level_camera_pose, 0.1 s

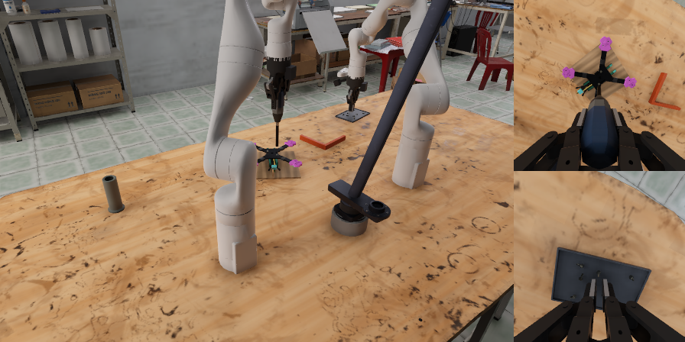R 437 630 1621, 0 100 0, 52 0 86, 8. L 67 425 1142, 1 100 0, 55 -1 84, 34. Camera 1433, 0 52 86, 100 0 0
R609657655500600500552500586008 L517606535501600500555499584034

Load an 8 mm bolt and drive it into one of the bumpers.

R609659655500600500552500586009 L517606535501600500555499584024
